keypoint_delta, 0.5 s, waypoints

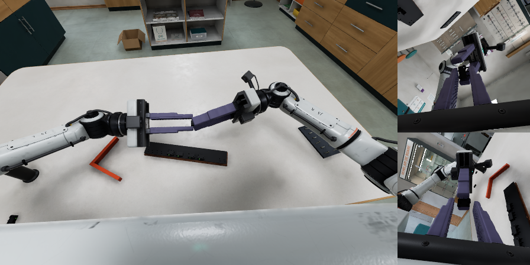R -5 343 261, -94 11 -34, -2 94 34, 39. L -28 340 262, 100 1 4, -3 -50 86, 22. Base. Camera 528, 0 83 56, 100 0 0

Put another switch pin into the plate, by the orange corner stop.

R507500502500504502500495499 L493500500500512480499490518 B500500500
